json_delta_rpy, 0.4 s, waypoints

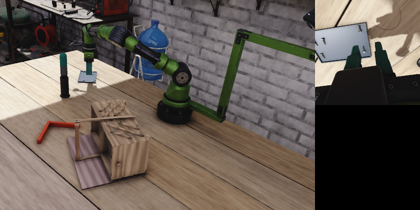R 98 -511 70, 0 -1 -100, 66 75 -1, 29. Camera 1016 626 708, -71 -51 -49, -63 77 12

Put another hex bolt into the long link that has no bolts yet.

{"arm": {"position": {"x": -8.4, "y": -17.4, "z": -31.5}, "rotation": {"roll": 0.9, "pitch": -0.5, "yaw": -10.7}}}
